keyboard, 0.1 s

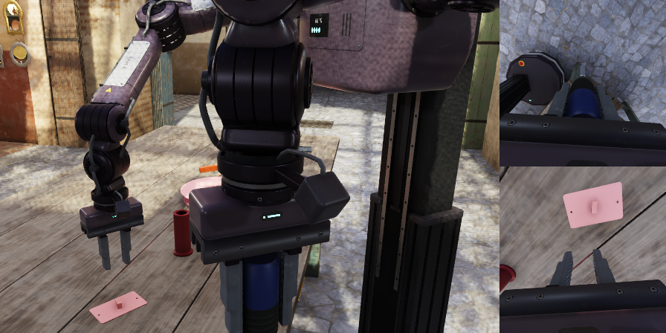R -269 447 792, 0 100 1, -80 0 -60, 30. L 10 245 338, 0 100 0, -93 0 -36, 37. Base. Camera 1273, 0 30 96, 100 -1 0

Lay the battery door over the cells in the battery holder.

R> d4 f1 s15 e2 L> x37
